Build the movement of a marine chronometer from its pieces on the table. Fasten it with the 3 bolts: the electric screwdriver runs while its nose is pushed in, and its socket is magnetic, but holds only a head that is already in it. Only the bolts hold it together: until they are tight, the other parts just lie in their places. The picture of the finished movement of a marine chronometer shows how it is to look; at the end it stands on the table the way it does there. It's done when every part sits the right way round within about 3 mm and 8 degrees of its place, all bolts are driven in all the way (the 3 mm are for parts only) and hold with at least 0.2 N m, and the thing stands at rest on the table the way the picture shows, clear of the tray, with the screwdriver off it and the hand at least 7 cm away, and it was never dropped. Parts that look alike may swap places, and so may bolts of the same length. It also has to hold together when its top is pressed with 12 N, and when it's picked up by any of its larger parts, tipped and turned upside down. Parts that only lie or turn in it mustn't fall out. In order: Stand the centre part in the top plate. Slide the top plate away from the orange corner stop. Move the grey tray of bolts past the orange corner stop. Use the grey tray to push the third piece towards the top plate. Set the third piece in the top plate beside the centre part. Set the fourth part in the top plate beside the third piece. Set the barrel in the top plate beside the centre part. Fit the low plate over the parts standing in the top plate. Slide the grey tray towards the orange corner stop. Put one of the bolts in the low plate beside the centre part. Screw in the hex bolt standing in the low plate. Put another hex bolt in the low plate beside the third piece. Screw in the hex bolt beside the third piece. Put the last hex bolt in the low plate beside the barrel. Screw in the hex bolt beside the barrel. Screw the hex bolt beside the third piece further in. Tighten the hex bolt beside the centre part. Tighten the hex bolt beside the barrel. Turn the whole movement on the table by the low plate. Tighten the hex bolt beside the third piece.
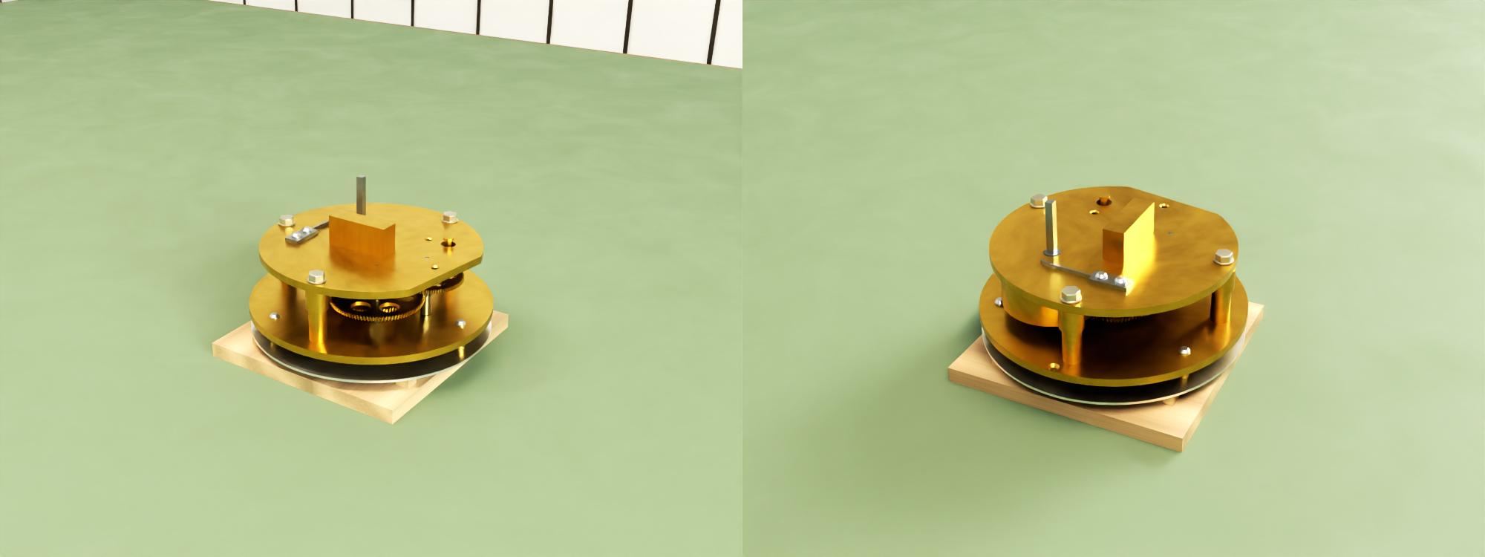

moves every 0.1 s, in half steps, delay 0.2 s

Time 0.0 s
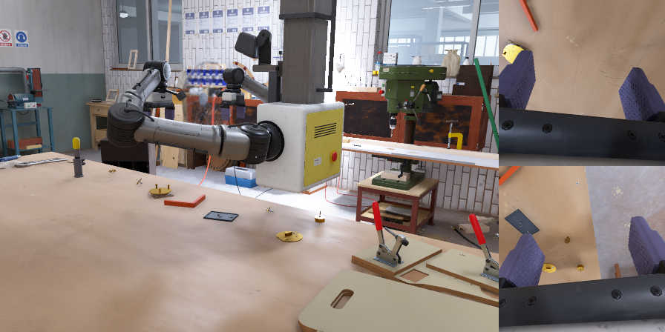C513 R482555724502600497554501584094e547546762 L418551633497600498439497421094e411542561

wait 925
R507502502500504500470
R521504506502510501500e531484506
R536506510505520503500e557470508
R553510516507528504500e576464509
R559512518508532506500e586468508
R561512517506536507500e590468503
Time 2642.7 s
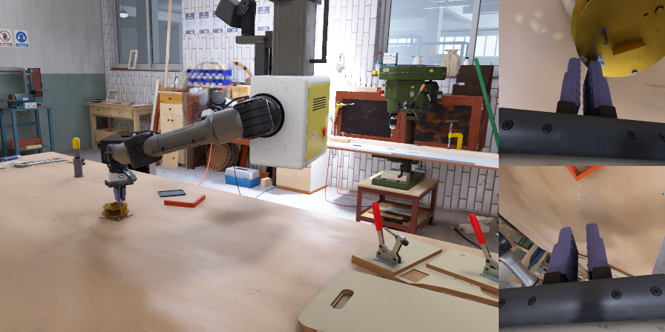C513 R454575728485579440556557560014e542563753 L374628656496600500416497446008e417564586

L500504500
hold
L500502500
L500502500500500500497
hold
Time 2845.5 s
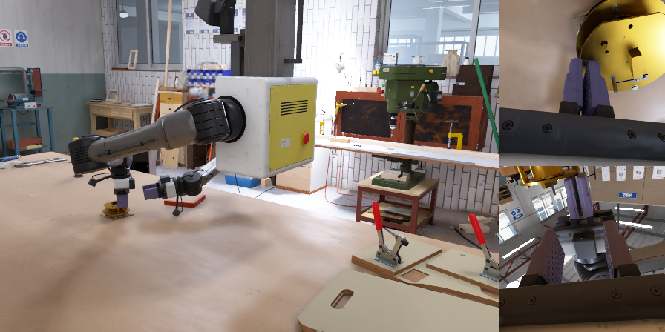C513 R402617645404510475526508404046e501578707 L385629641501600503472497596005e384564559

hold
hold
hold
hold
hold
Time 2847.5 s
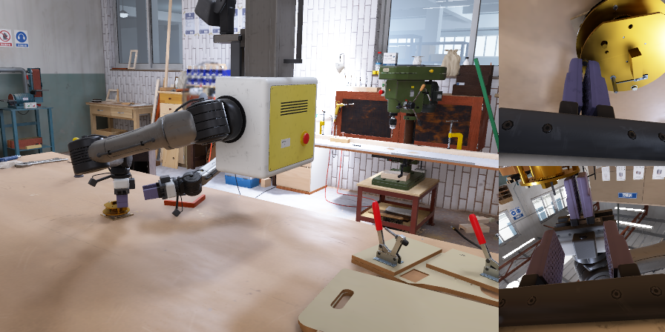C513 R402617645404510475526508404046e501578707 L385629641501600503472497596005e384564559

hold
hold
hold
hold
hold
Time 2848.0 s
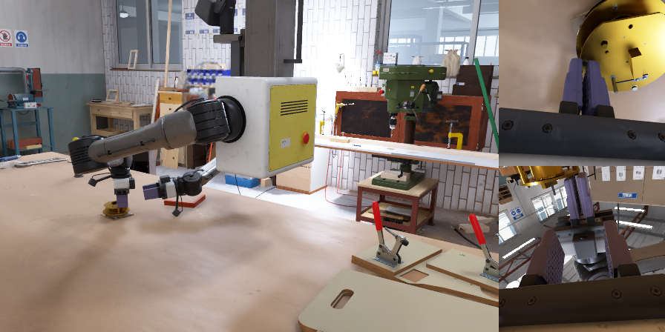C513 R402617645404510475526508404046e501578707 L385629641501600503472497596005e384564559

hold
hold
hold
hold
hold
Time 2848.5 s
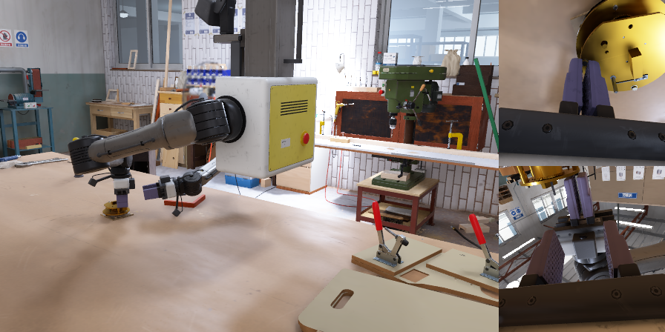C513 R402617645404510475526508404046e501578707 L385629641501600503472497596005e384564559

hold
hold
hold
hold
hold
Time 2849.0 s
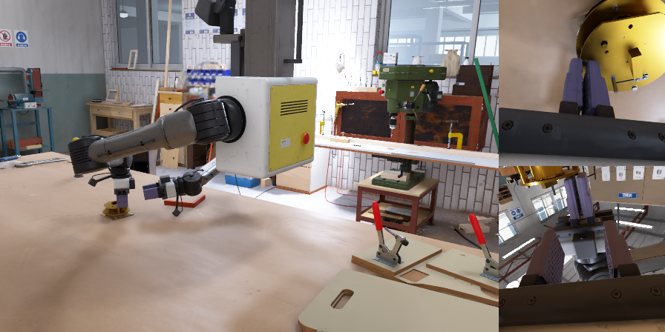C513 R402617645404510475526508404046e501578707 L385629641501600503472497596005e384564559

hold
hold
hold
hold
hold
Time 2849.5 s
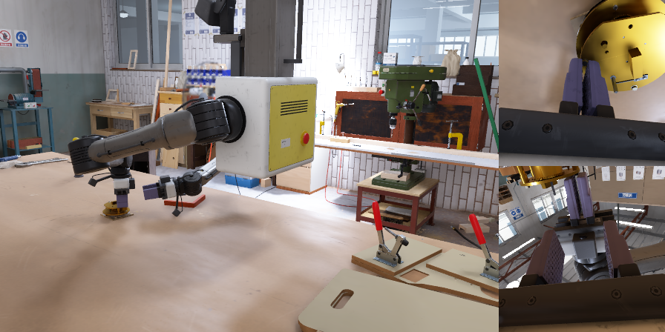C513 R402617645404510475526508404046e501578707 L385629641501600503472497596005e384564559

hold
hold
L500500500500500500490
R489504497 L500502500
R475508493500498500500 L500504500
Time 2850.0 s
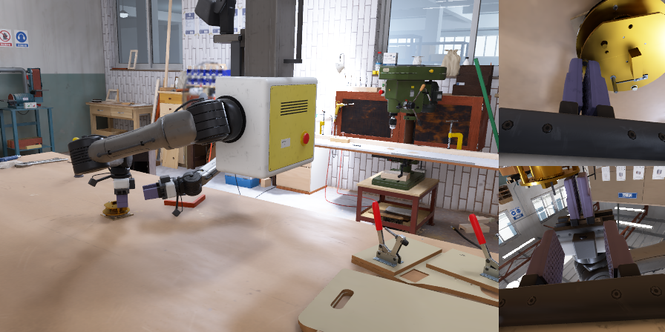C513 R402617645404510475526508404046e501578707 L385629641501600503472497596005e384564559

R462512492500496500500 L500506500
R458512490500496500500 L500508500
R462510492 L500512500
R468508492500498500500 L500514500
R473506492 L500518500
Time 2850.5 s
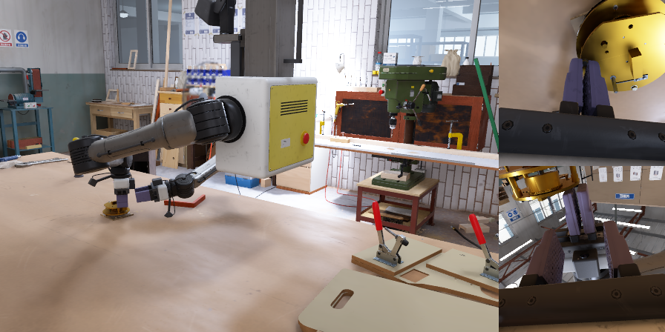C513 R394620643404510473528508404046e497580703 L385629641500600503472497596005e384564559

R478504494 L500520500
R482500495
R483500499
R482500498
R483500497 L501520501
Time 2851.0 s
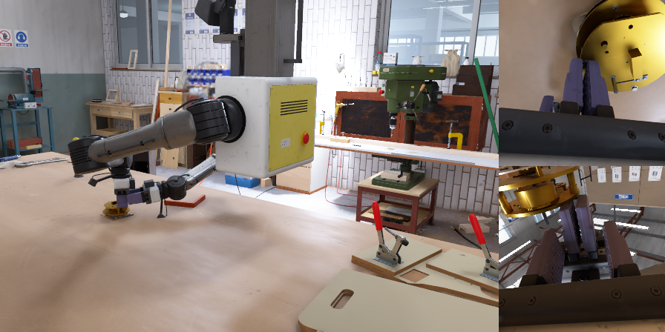C513 R388621642405510472529508405046e492582698 L385629641500600503472497596005e385564559

R483500497
R485500498
R489498497
R496498498
hold
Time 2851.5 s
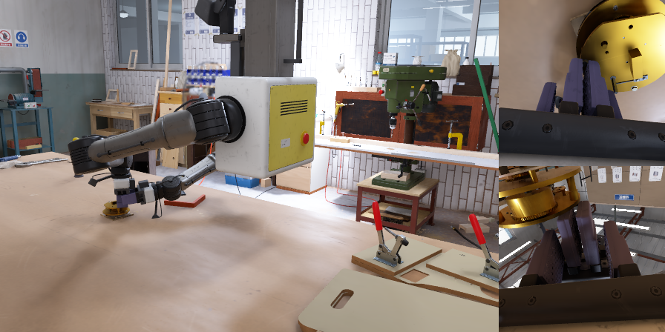C513 R383621640405510472529508405046e489582695 L385629641500600503472497596005e385564559

hold
hold
hold
hold
hold
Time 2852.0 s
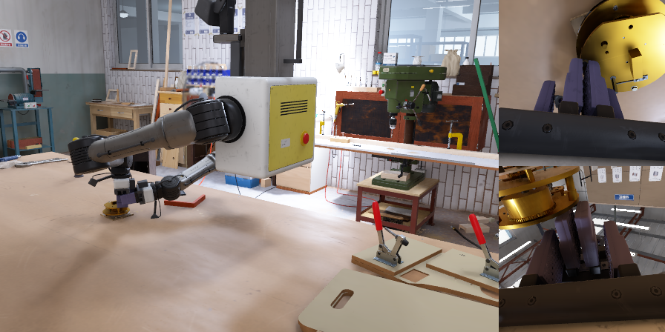C513 R382621640405510472529508405046e488582695 L385629641500600503472497596005e385564559

hold
hold
hold
hold
hold
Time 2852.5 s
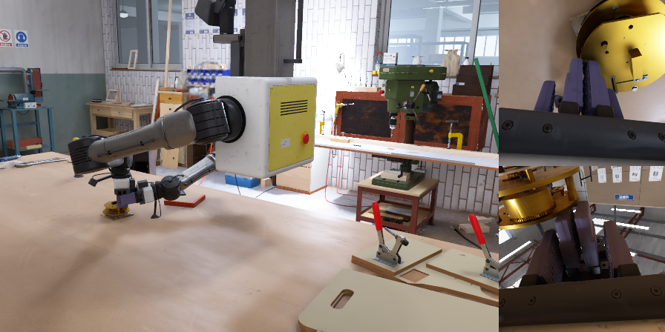C513 R383621640405510472529508405046e488582695 L385629641500600503472497596005e385564559

hold
hold
hold
hold
hold
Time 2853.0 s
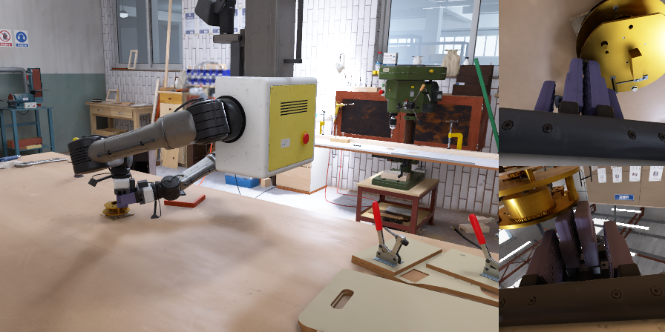C513 R383621640405510472529508405046e488582695 L385629641500600503472497596005e385564559

hold
hold
hold
hold
hold
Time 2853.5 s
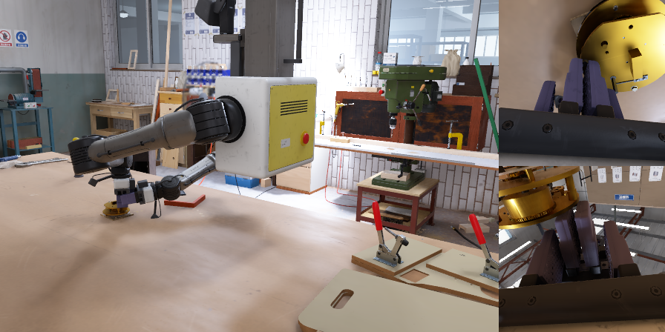C513 R383621640405510472529508405046e488582695 L385629641500600503472497596005e385564559

hold
hold
hold
hold
hold
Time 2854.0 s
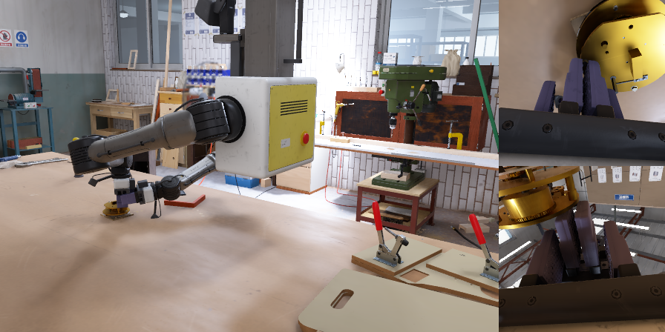C513 R383621640405510472529508405046e488582695 L385629641500600503472497596005e385564559

L500522500
L500524500
L500528500
L501530501
L500532500
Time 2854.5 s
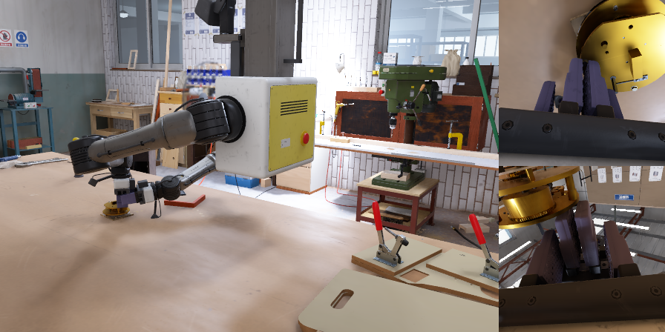C513 R383621640405510472529508405046e488582695 L385629641500600503472497596005e385564559

hold
L500534500
hold
hold
hold
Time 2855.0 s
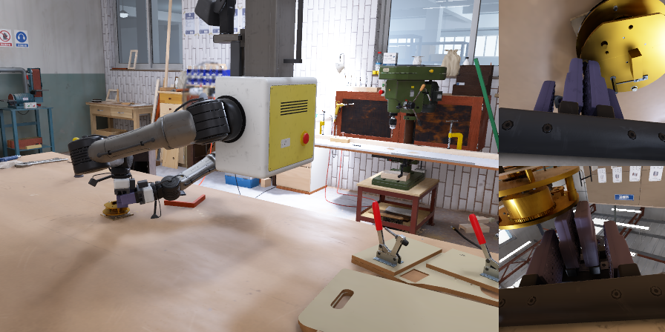C513 R383621640405510472529508405046e488582695 L385629641500600503472497596005e385564559

hold
hold
hold
hold
hold
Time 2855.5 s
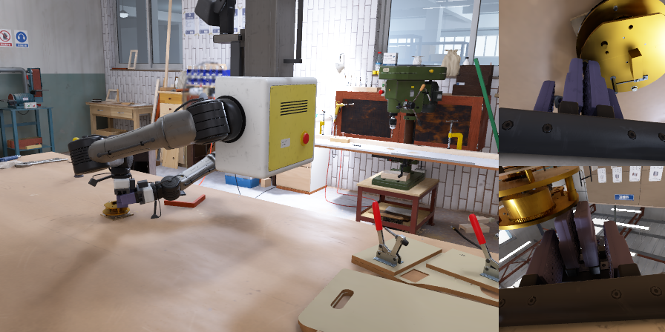C513 R383621640405510472529508405046e488582695 L385629641500600503472497596005e385564559

hold
hold
hold
hold
hold
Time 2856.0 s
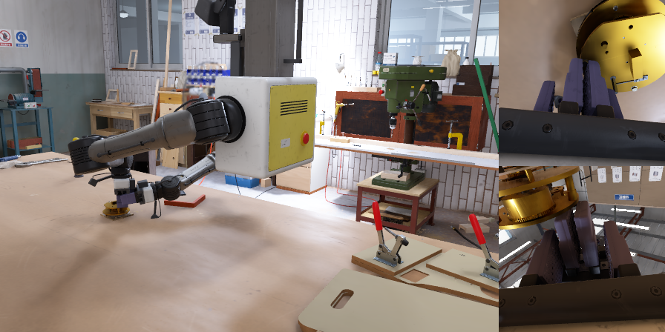C513 R383621640405510472529508405046e488582695 L385629641500600503472497596005e385564559

hold
hold
hold
hold
hold
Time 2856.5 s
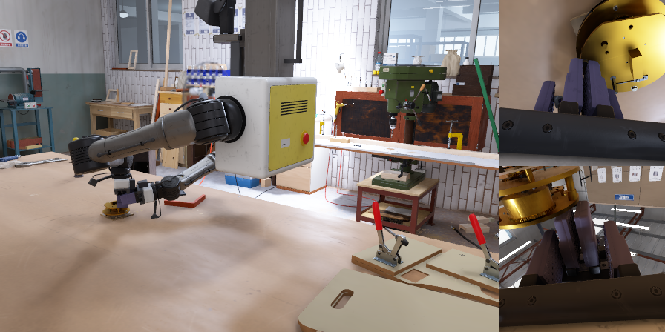C513 R383621640405510472529508405046e488582695 L385629641500600503472497596005e385564559

hold
hold
hold
hold
hold
